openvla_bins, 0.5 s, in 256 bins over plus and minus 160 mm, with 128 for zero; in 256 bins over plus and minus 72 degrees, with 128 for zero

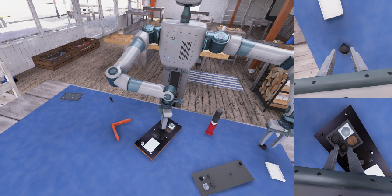R 108 177 915, -5 79 61, 6 61 -79, 30. L 717 273 826, -4 79 61, -92 -26 28, 45. Base. Camera 726, 4 -79 -61

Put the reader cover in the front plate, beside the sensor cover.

128 128 128 128 128 128 40 124 135 132 128 128 128 90 128 128 128
